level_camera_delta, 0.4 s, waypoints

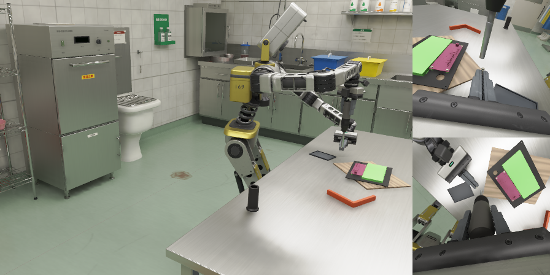R 686 417 1715, 0 100 0, 54 0 -84, 37. L 697 616 1747, -45 31 -84, -87 4 49, 2. Base. Camera 1443, 1 31 95, 100 -2 0

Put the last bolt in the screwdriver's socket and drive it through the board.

R500498500500500500490 L498496483494493508498 B500500500
